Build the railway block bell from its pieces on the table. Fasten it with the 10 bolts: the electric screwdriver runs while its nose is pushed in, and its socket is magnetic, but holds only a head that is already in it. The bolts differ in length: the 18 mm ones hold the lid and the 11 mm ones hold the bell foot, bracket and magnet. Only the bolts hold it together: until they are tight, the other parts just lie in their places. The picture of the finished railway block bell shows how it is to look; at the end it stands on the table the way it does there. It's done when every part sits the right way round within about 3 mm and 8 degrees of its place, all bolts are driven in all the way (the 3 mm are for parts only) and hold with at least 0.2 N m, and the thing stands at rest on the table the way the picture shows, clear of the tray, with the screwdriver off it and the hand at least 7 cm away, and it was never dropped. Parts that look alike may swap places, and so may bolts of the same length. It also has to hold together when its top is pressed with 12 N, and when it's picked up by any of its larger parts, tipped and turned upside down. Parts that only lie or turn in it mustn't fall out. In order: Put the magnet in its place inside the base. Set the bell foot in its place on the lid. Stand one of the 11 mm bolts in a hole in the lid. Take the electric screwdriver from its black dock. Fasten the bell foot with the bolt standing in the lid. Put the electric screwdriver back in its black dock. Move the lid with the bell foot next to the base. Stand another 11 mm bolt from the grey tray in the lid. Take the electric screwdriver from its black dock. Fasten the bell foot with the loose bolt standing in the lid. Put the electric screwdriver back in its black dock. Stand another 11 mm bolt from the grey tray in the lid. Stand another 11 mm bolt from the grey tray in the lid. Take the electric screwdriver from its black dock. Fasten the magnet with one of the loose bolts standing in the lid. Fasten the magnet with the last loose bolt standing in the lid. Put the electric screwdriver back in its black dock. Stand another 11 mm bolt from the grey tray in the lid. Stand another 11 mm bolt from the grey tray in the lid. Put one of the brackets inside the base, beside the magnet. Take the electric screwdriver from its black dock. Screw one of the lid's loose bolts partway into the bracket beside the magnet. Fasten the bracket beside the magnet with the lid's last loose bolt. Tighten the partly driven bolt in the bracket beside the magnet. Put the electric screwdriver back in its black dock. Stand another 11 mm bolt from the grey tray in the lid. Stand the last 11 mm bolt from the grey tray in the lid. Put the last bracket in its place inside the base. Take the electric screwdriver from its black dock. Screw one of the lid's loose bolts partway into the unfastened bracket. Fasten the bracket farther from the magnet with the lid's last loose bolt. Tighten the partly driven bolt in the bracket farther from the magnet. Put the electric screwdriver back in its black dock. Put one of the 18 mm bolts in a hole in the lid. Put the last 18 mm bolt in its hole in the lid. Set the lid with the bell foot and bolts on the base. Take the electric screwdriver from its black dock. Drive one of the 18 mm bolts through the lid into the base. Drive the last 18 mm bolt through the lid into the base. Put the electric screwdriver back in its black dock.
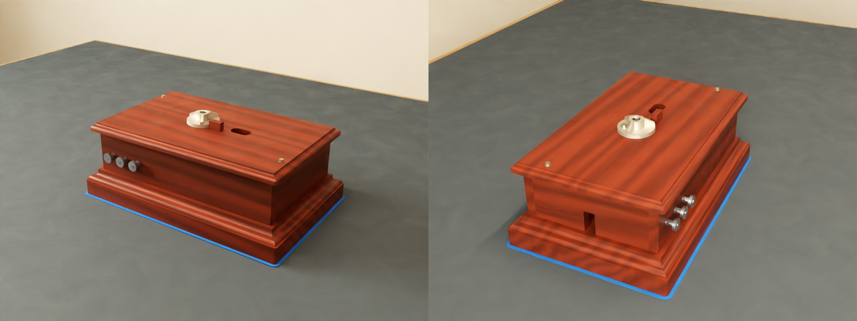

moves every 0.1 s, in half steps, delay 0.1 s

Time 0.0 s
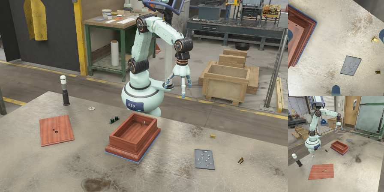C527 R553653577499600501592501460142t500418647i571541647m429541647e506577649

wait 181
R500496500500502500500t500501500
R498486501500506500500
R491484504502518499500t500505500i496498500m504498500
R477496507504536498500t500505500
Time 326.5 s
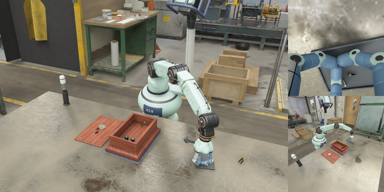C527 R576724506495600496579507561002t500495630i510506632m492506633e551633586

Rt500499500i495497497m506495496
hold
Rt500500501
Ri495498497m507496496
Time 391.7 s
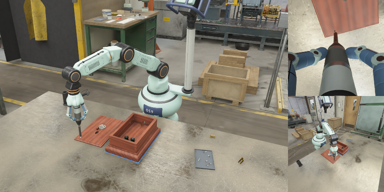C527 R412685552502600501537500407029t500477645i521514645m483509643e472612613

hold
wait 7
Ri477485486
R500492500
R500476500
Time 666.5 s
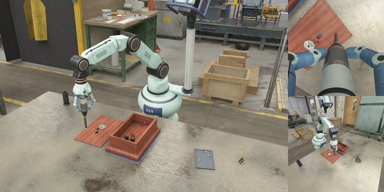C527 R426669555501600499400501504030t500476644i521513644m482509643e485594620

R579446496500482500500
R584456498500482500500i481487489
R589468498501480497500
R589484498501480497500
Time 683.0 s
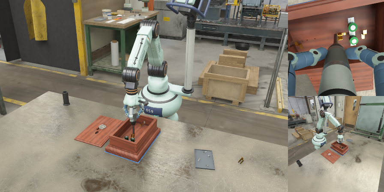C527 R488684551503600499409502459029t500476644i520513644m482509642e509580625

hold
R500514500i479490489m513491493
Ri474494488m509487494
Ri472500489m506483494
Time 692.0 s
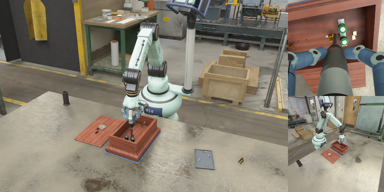C527 R487684545498600499409498458030t500476644i519510643m481511643e509583620

hold
hold
R500514500
hold
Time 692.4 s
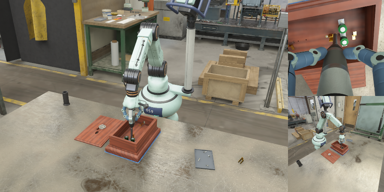C527 R487684545498600499409498458030t500476644i519510643m481511643e509583620

hold
R499514503i483491491
hold
R500514500
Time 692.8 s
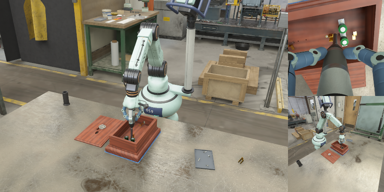C527 R487684545498600499409498458030t500476644i519510643m481512643e509583621

Rm517489491
R500514500
hold
hold
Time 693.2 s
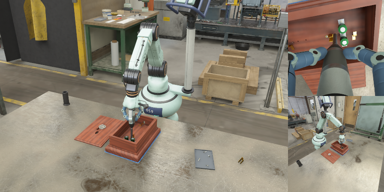C527 R487684545498600499409498458030t500476644i521507643m483514643e509583620

R500516500i480495490m514486491
Rt500515493i478501491m508480492
R499514503i478507492m505475492
Ri478506492m506475491
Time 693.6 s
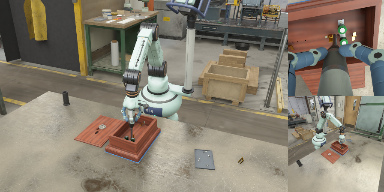C527 R487685544498600498410497457029t500476644i520503642m485518643e509583620

Ri479506492m508475490
Rm510475490
Rm512475489
Ri482503493m512475489
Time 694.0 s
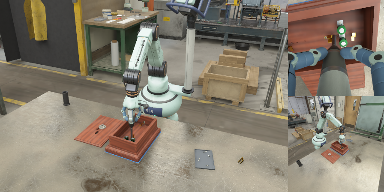C527 R487684544498600497409497458029t500476644i517507642m481516643e509583621

Ri482503493m511475489
hold
Ri483503493m512475489
Ri484503494m513475489
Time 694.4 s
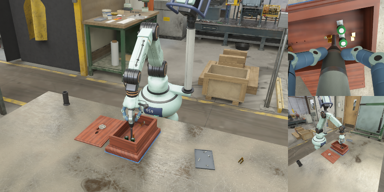C527 R487684544498600497409497458029t500476644i516509642m479515643e509583621

Rm513475489
Ri486502494
R500514504
R500508504i487501495
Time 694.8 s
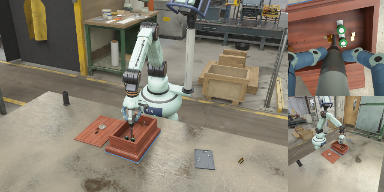C527 R487684544498600497409497458029t500476644i514511642m478513644e509583621

R500502504i488500495
R500494504i490499496m516477488
R502490504i491498496
R502490504t500516492i493497496m519478486
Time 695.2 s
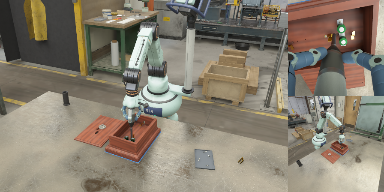C527 R487683545498600498409497458030t500475645i510512641m474511644e510583621

R501486502i496497498m521479486
R500486500m522480485
Ri498497498m523481485
Rt499518491i498496499
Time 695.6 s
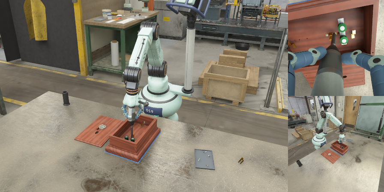C527 R487681545498600499409497458030t500474645i510511641m474509644e510582622

Rt499518491i499496499m523482485
Rt499518491
Rt499519491i499497499m523482485
Rt499519491i499497499
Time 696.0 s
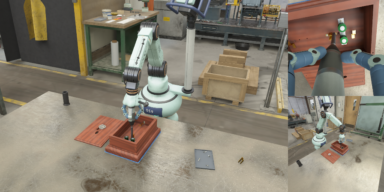C527 R487681545498600499409498458030t500474645i512510642m475511644e510582621

Rt499519491i499497499m523481485
Rt499519491i499497499
Rt499519491
Rt499519490i499498499m521480484
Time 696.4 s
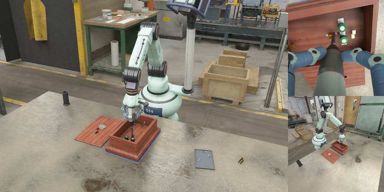C527 R487681545498600499409498458030t500474645i514509642m478512644e510582621

Rt499519490
Rt499519491i499498500m521479484
Rt499519491
Rt499519491
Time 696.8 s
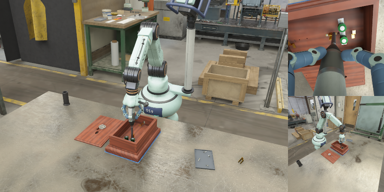C527 R487681545498600499409498458030t500474644i515509643m478513644e510582621

Rt499519491
Rt499519491i499499500
Rt499519491
Rt499519491m520478484
Rt499520491
Rt499519491
Rt499519491i499499500
Rt499519491
Rt499519491
Rt499519491
Rt499519491
Rt499519491
Rt499519491
Rt499519491
Rt499519491
Rt499519491
Rt499519491
Rt499519491i499499500
Rt499519491
Rt499519491
Rt499519491i499499499
Rt499519491
Rt499519491
Rt499519491
Rt499519491
Rt499519491
Rt499519491
Rt499519491i500499500
Rt499519491
Rt499519491
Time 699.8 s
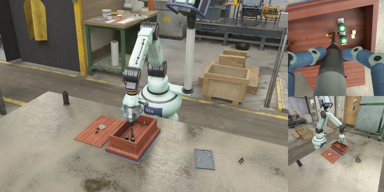C527 R487681545498600499409498458030t500474644i516509643m479513644e510582621

Rt499519491
Rt499519491
Rt499519491
Rt499519491
Rt499519491
Rt499519491
Rt499519492
Rt499519492
Rt499519491
Rt499520491
Rt499519491
Rt499519491
Rt499519491
Rt499520491i499500500
R501496502t499519491
R501486502t499519491
R499472503t499519491
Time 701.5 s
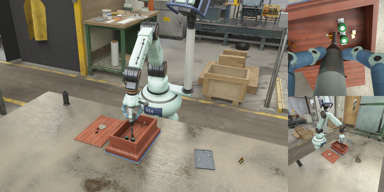C527 R487680545498600499409498458030t500474644i516509644m479513644e510582622

R496450504500506500500t499520491
R488432511500514500500t499520491
R471432528502518499500t499519491
R450440543502522499500t499519491
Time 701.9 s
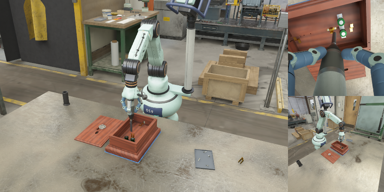C527 R482666549498600500405498468030t500474644i516509644m479513644e510579627

R434456556502524499500t499519491
R427472564502524499500t499519491
R426484566502522499500t499520491
R424490567502522499500t499520491
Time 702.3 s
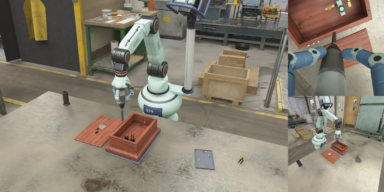C527 R468661561499600500401499483030t500474644i516509644m479513644e508575635

R428492565500522500500t499520491
R427494568501522502500t499519491
R430496569503520501500t499519491m519478484
R430496566502518499500t499519490
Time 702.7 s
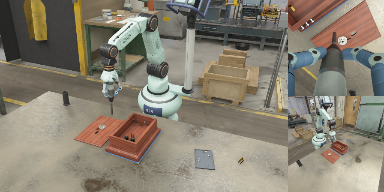C527 R452660576500600501400500500030t500474644i516509644m479513644e506573640

R429496567502520499500t499519491
R429496567503520501500t499519490
R426498566503520501500t499519491i499499499
R426498566503520501500t499519491
